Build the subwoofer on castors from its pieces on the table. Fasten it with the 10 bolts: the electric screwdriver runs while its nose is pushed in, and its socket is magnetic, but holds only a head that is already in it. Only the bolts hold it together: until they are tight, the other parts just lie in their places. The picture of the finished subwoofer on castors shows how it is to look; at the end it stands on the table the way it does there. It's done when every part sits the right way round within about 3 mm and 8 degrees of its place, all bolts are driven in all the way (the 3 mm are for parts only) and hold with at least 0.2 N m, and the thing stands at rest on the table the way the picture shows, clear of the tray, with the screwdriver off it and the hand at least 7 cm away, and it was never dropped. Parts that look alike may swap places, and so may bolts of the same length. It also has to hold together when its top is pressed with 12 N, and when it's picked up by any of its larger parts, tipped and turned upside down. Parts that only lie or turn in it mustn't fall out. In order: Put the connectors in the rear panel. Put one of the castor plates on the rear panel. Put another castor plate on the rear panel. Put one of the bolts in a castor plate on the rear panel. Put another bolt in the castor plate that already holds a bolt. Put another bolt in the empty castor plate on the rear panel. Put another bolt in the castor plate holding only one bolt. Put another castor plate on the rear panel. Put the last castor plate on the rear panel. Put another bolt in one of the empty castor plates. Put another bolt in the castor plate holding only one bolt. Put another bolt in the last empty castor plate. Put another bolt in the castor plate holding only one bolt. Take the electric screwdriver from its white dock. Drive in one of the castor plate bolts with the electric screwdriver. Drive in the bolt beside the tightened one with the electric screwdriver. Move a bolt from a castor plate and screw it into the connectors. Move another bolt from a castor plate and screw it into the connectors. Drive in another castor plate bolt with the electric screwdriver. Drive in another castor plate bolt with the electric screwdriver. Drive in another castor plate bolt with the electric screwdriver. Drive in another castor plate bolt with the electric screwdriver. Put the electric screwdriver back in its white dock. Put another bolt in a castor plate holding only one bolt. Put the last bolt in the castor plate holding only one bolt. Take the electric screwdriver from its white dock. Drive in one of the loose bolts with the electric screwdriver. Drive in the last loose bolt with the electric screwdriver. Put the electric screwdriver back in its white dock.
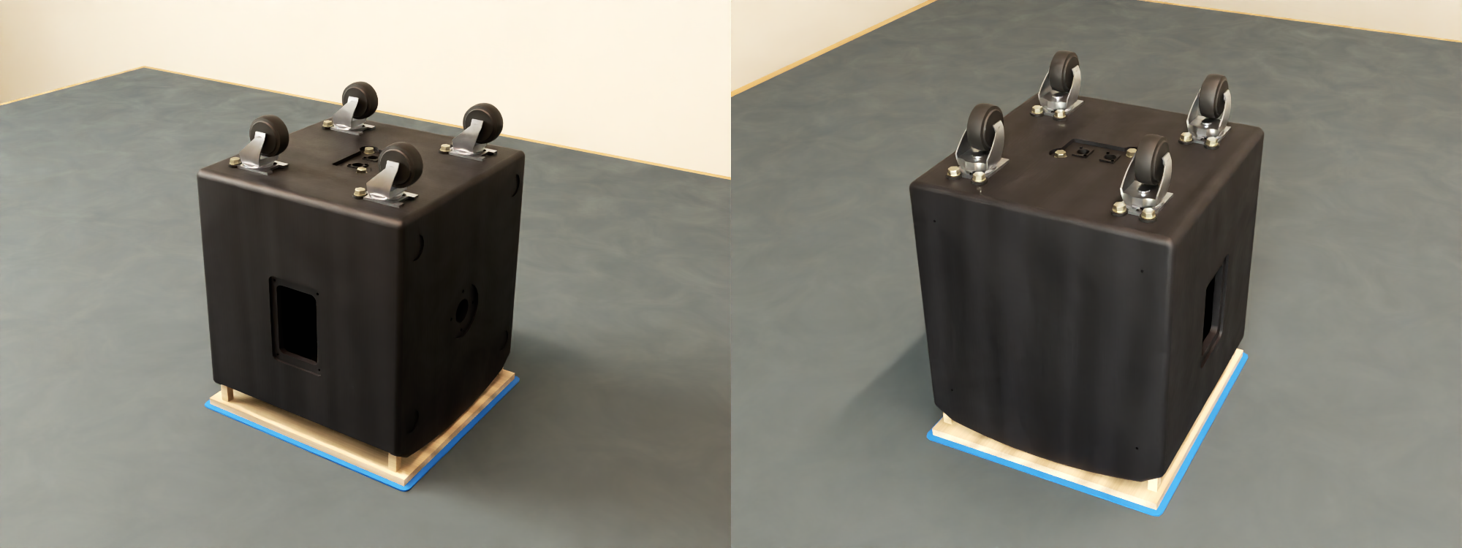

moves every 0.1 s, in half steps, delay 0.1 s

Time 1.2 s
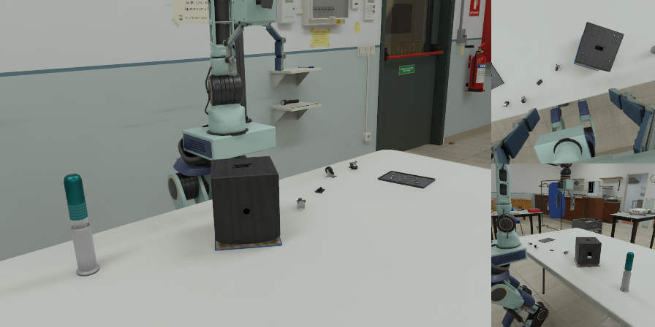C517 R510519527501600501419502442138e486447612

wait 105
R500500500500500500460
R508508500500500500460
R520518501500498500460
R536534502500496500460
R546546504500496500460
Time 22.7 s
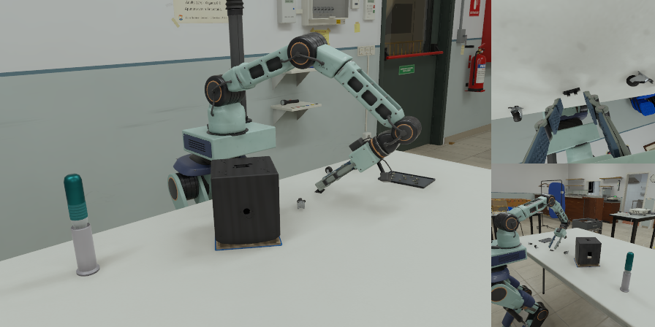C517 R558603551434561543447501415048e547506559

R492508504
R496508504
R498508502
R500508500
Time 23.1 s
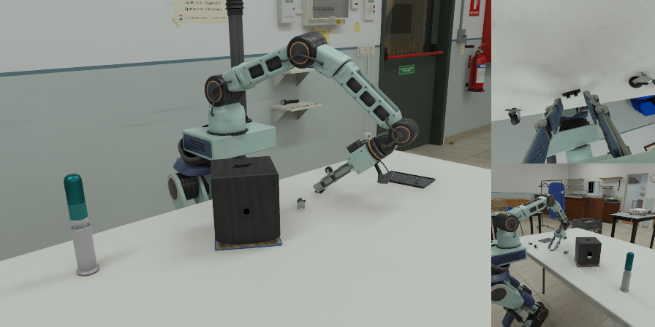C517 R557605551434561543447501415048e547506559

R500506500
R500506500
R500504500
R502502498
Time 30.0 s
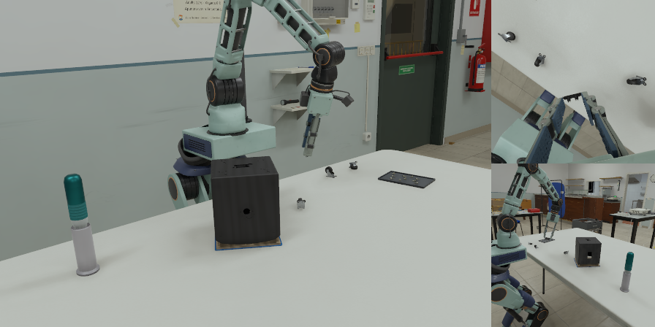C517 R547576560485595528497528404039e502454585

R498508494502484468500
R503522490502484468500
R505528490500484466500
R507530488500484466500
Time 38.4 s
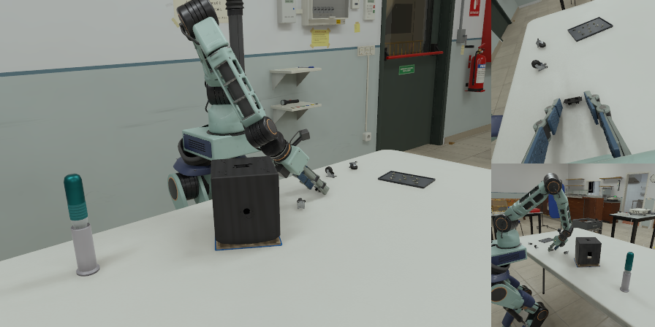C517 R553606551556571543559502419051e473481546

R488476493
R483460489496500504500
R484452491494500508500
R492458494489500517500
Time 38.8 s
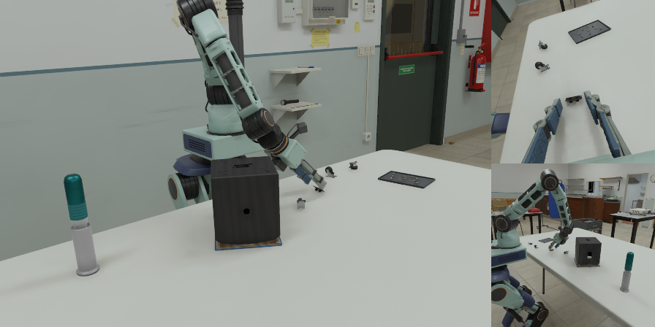C517 R550600549555573541559501419051e472476551

R500470500483500525503
R508480506479500529503
R510484507480500531503
R512488509480500531496
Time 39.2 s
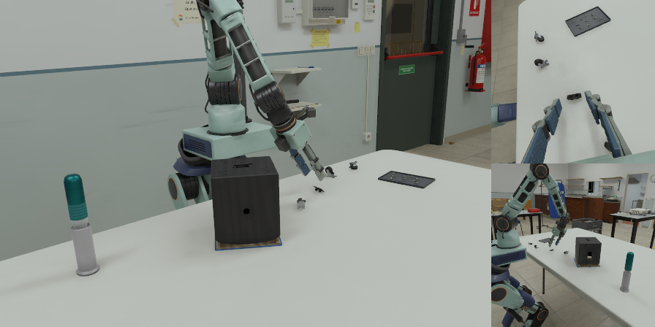C517 R550593549538588529558502419054e486461568

R516490509480498531500
R516494509480498531500
R514496509478500531500
R515496511477500529500
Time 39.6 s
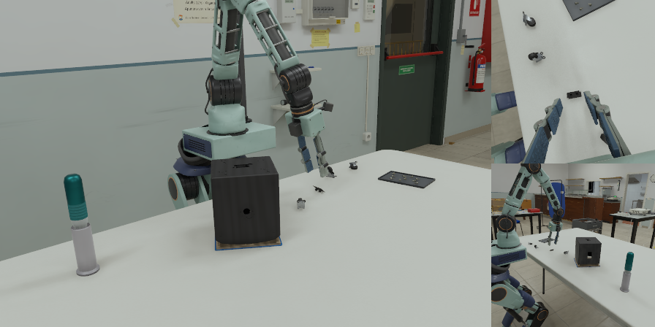C517 R553592551519597516559502419050e496456578

R515496511478500531500
R515498511478500531500
R517500511480500531500
R517500511480502531500
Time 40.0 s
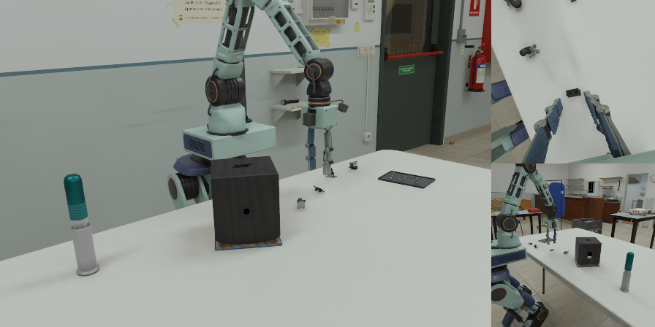C517 R556591554494600498558502419050e510455588

R516502509478502531500
R514502509478500531500
R515504511478500531500
R517504511477500529500
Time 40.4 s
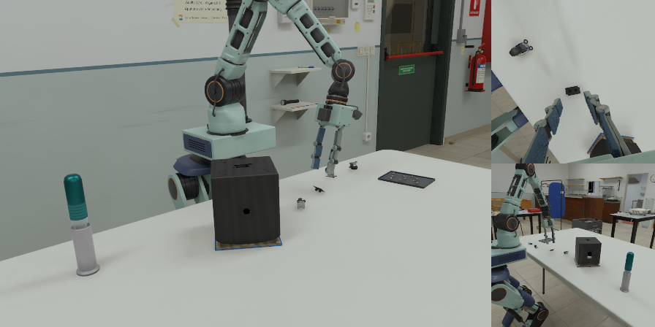C517 R559592555470594482557502418050e524460592

R517504511477500529500
R517506513478500531500
R519510513480500531500
R519516511481500527500
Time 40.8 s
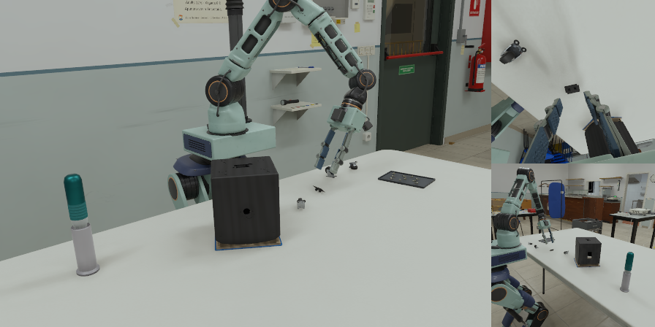C517 R562593558453582468557501418050e536466594

R512524509485500521500
R502526502491498512500
R492526492
R490516493500500500500
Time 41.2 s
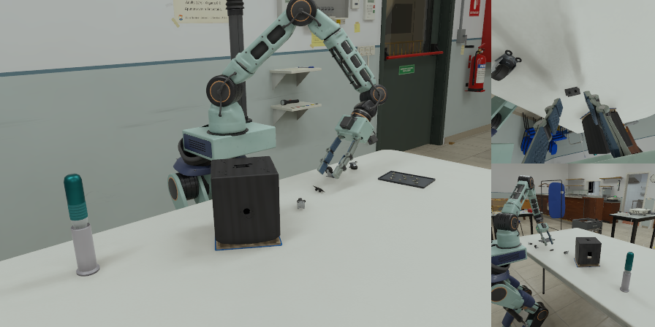C517 R564597558442572461557501418050e549477597

hold
hold
R500500500
hold
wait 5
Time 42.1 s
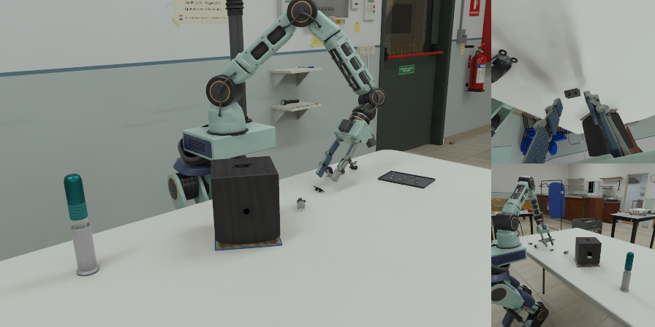C517 R563599558442572461557501418050e549478596

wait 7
R498502498
R494504496
R492506494500502500500
R492506494
R492506494
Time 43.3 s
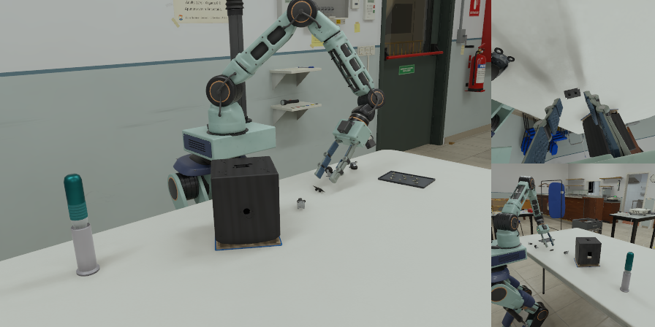C517 R562600557442572462556501417050e549478596

R492504494
R494504496500502500500
R494506496
R494506494
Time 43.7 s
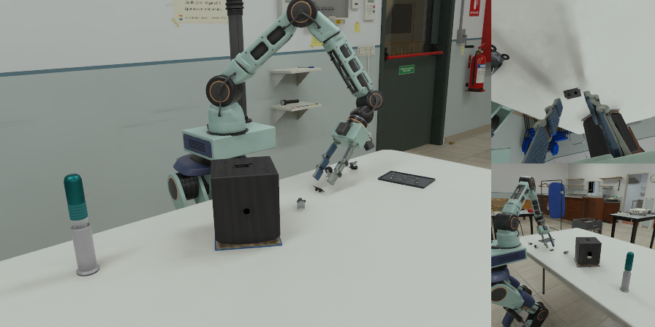C517 R560601556442572462556501417050e549478595

R492504494
R492504494500502500500
R494504494
R494504494
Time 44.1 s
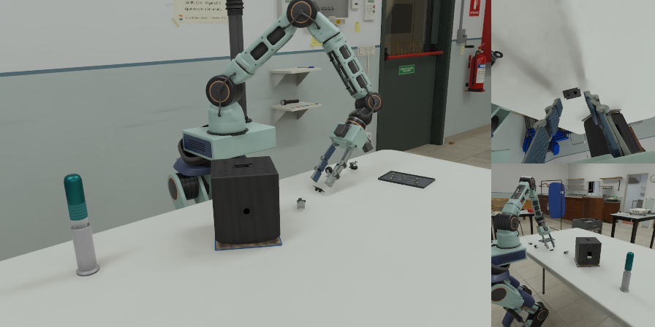C517 R559602555441572463555501416050e549478594

R494504494
R492504494500502500500
R492506496
R492508496
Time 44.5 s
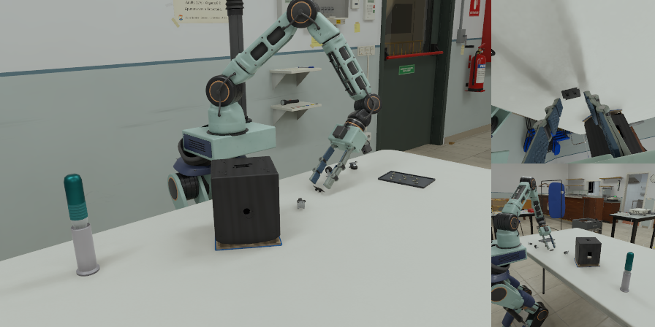C517 R557603553441572463554501416050e549479594

R494508496
R496508496500502500500
R500510498
R500508500
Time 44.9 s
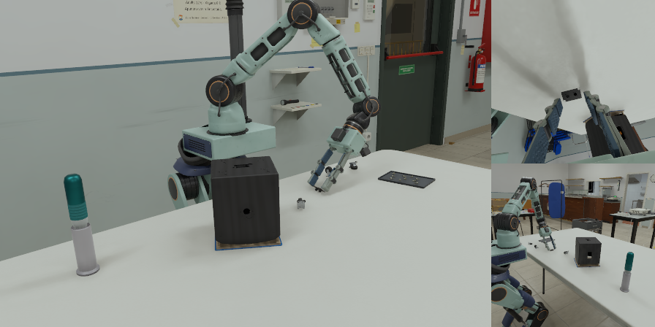C517 R556605553441572464553501415050e550480593

R500504502
R500504502
R500504500
R500504500
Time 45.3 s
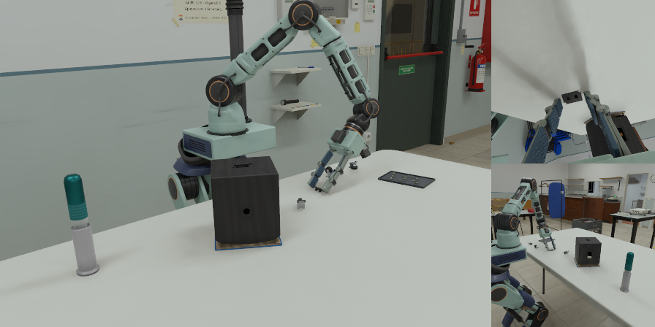C517 R556606553441572464553501415050e551481593

R500504500
R500504500
R500500500
hold
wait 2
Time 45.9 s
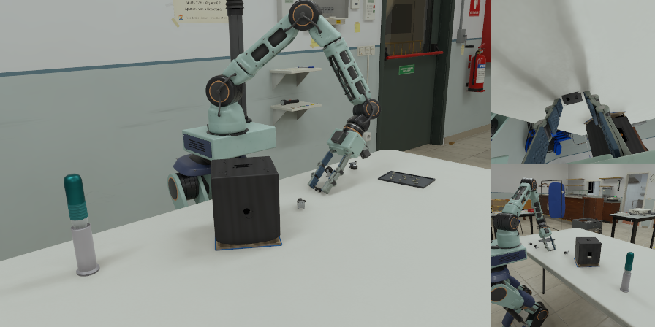C517 R556606553441572464553501415050e551481593

hold
hold
hold
R500500500500500500486
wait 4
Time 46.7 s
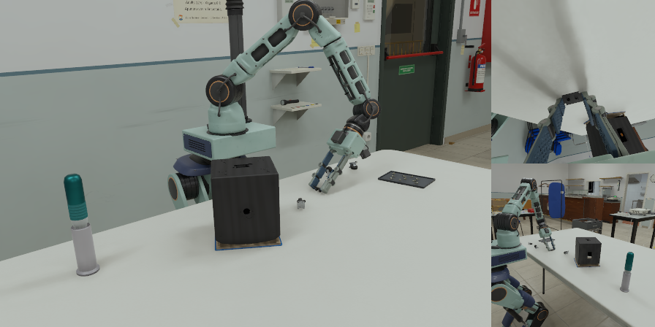C517 R556606553441572464553501415039e551481593

hold
R500500500500500500495
hold
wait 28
R500496500
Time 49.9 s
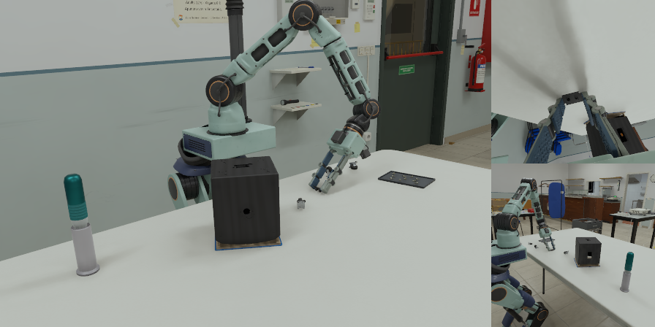C517 R556606553441572464553501415039e551481593

R500482500500502500500
R498464496500506498500
R493448486498516494500
R489440477497524490500
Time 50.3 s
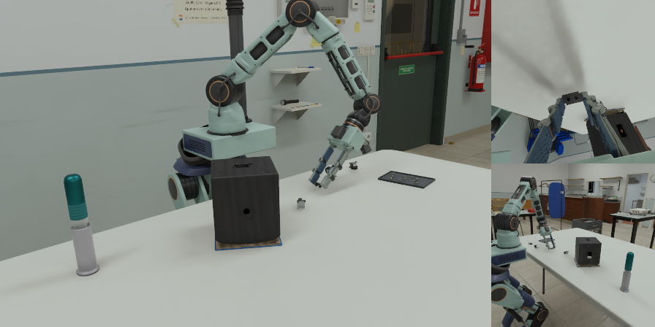C517 R555599552440573466549499413039e546476592

R488438467497530488500
R484442463495532488500
R482442459495534488500
R480444457495534488500
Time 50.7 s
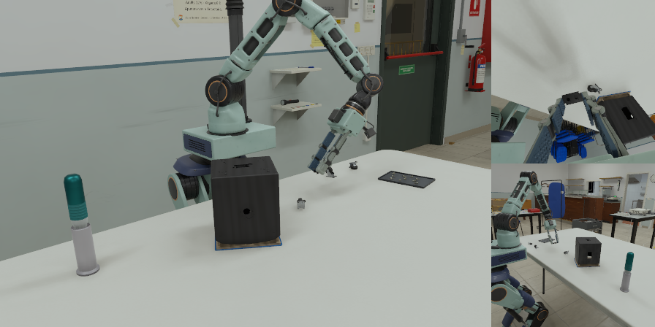C517 R552588545441577477529494405039e539470590

R478450459495534488500
R476454461493534488500
R476456461493534486500
R478458459493536486500
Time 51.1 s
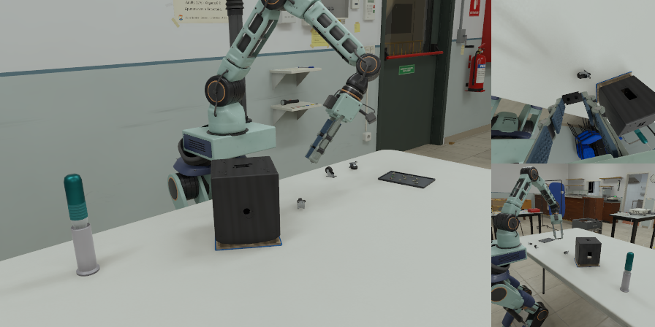C517 R547575535446583490499488401039e528464586

R476462461495534488500
R476462459493534488500
R474462459493536486500
R472464459493536486500
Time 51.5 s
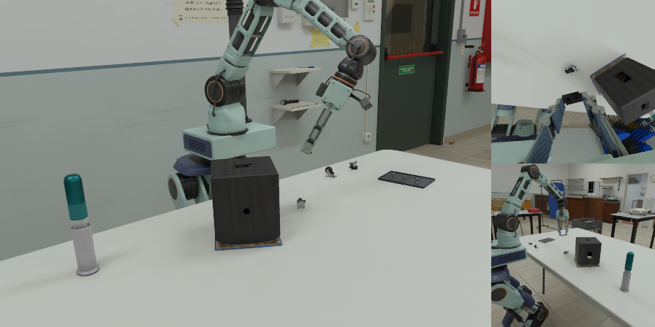C517 R542568527452587499475485404039e524462584

R470468458493534488500
R470472459493534488500
R468474460493534488500
R466476462491532486500
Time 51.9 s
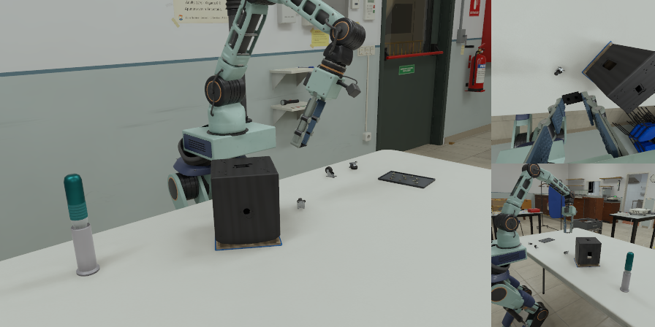C517 R536561519461592507449485415039e518461582

R464478462491534486500
R462480462493534488500
R460480458491534488500
R460480460491534488500
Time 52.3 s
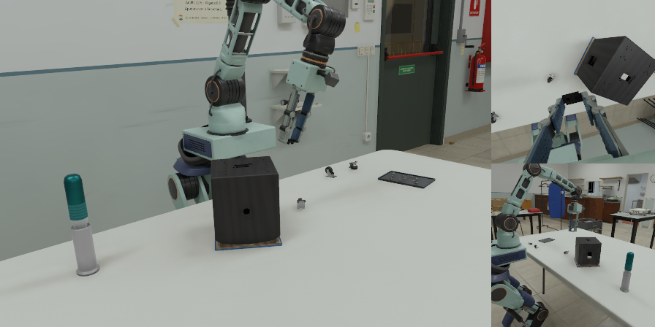C517 R528556510472596510428486432039e513460580

R458482462491534486500
R456488462491534486500
R450490463491534488500
R448492463491534488500
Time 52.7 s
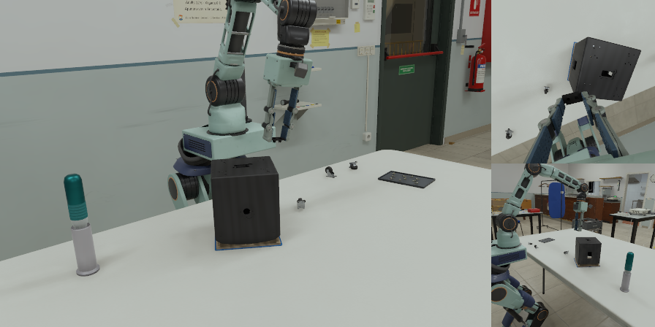C517 R517553500486599509410491457039e506459577

R444494463489532489500
R440498463489532489500
R442502465489532489500
R446508467491530490500
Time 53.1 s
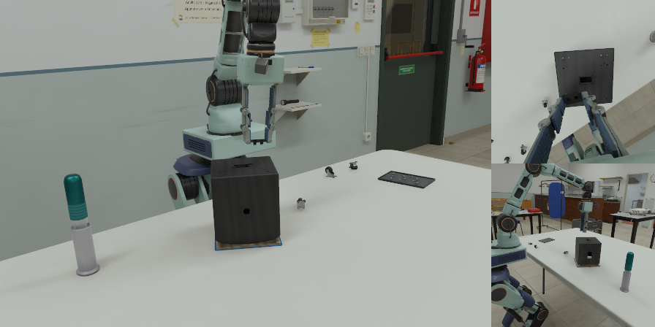C517 R506552493496600505403497478039e502459575

R455520474492524492500
R467532482494514494500
R482534491
R494528498500502500500
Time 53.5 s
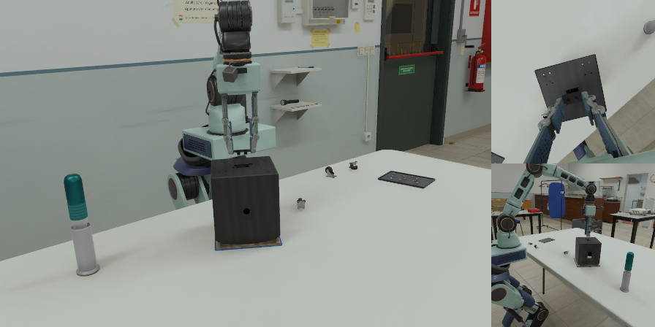C517 R497558488502600500400502493039e498460572

R500514500
hold
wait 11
R502502500
R502506502
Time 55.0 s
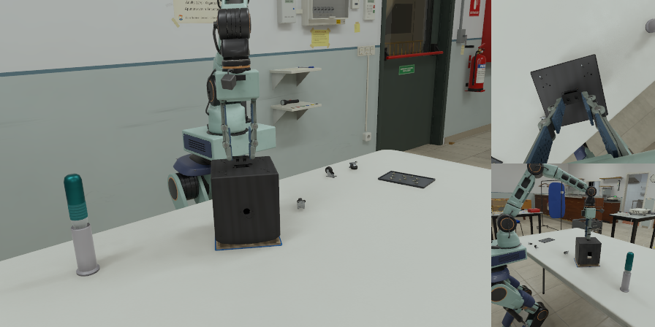C517 R497560488501600501400501493039e498460571

R502510502
R502510500
R502508498
R502508498
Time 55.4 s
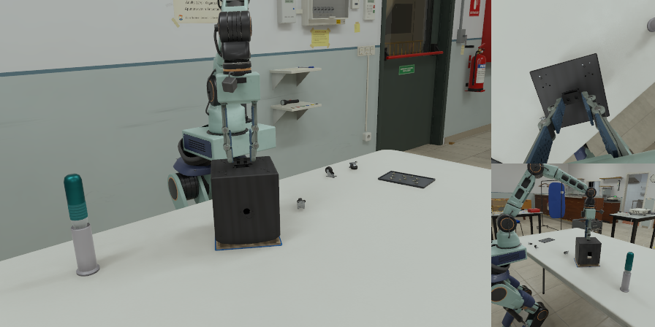C517 R498562488501600501400501493039e499460571

R500508500
R500506500
R500504500498502498500
hold
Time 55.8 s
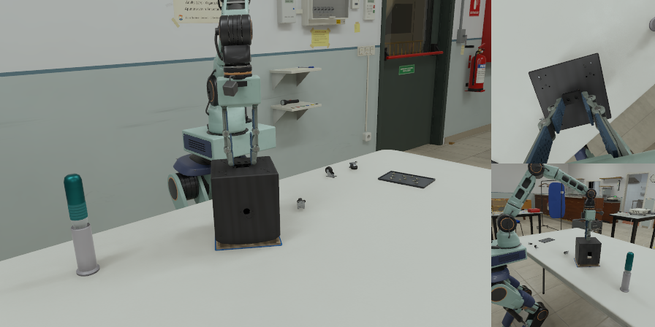C517 R498563488502600501400502494039e499461571

R498502500500500500500
R500504500
hold
R500500500
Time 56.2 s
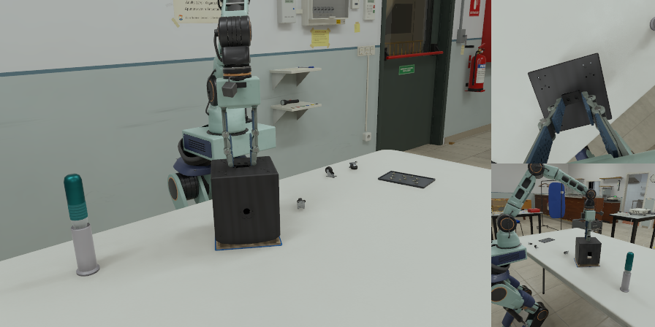C517 R498564488502600500400502494039e499461570

hold
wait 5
R500500500500500500514
R500500500500500500505
hold
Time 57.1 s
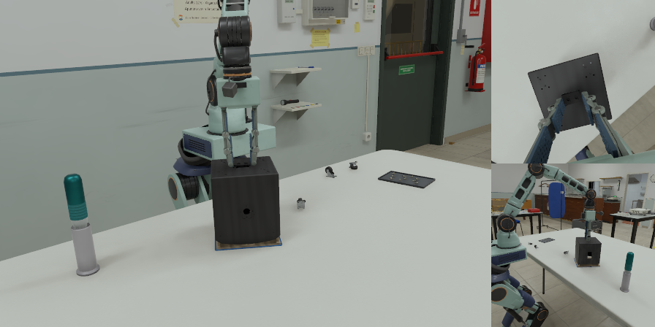C517 R498564488502600500400502494042e499461570

hold
hold
hold
hold
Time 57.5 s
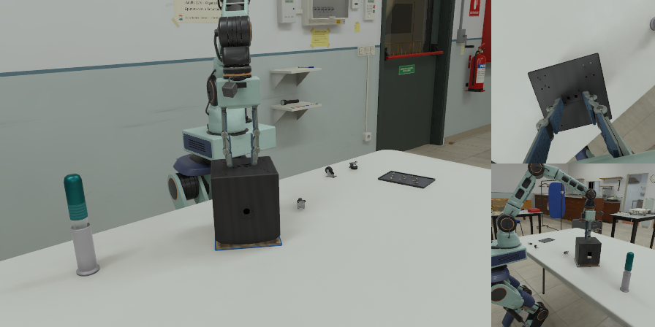C517 R497564488502600500400502494044e499461570

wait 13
R502494500
R502490498498500500500
R500490494486500499500
R500498494476500499460
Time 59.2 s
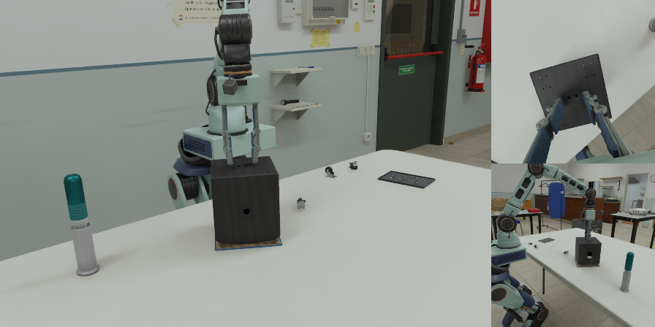C517 R498563487502600498400502494044e499460571

R500500496470500500460
R500502494468500498460
R500500494468500498473
R500500494472500499500
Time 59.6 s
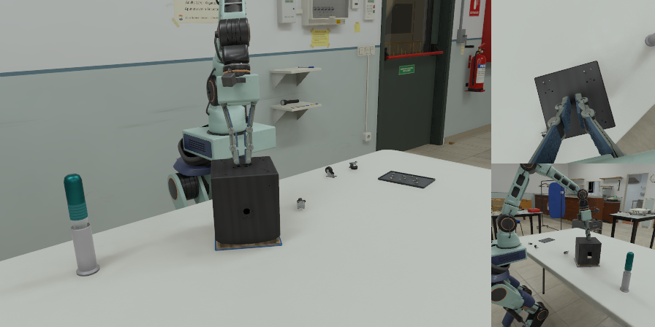C517 R498563486503597476400502494006e496455581

R502500496484500499500
hold
hold
hold
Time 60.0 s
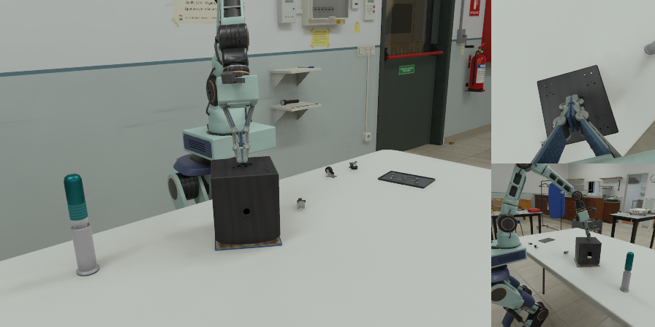C517 R498563485504594466400502493000e495453587

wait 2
R500502500
hold
R500502500
hold
R500502498
R502504498
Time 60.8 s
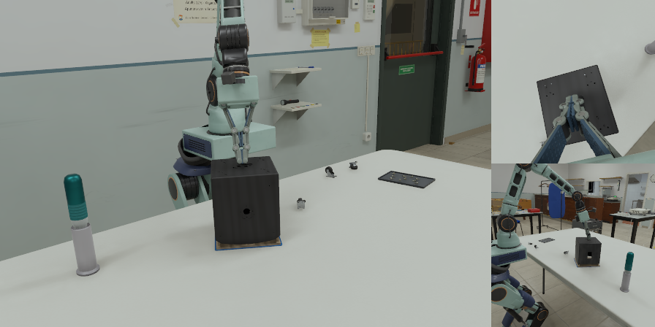C517 R498563485504594466400502493000e495453586

R502504500
R502504500
R500502500
R500504500
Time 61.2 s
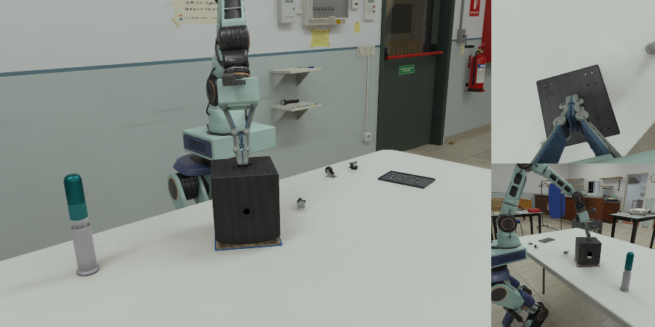C517 R498564485504594466400502493000e495453586

hold
R500500500
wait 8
R500502500
R500504500
R500504498
hold
R500504496
R500504494
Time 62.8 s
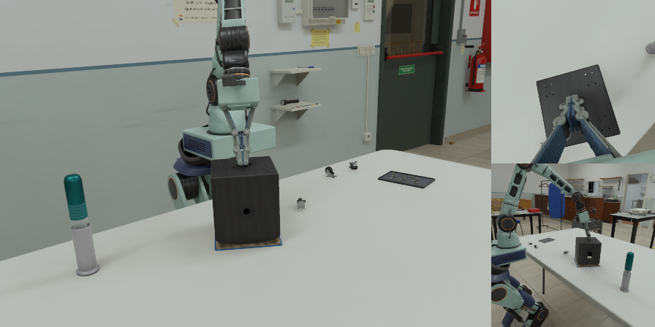C517 R498564485504594466400502493000e495453585

R500504492
R500504492
hold
R500504494
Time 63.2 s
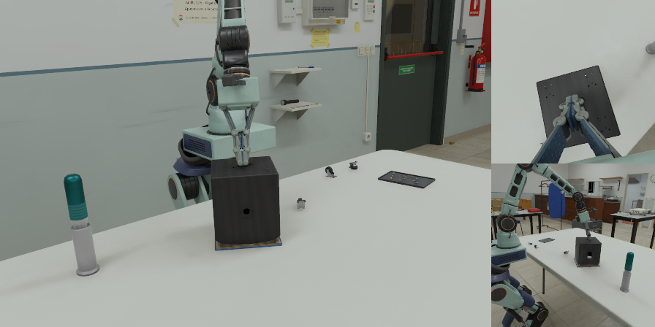C517 R498564484504594467400502493000e495453585

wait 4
R500504498
R500504500
R500504504
R498504506
R498504508
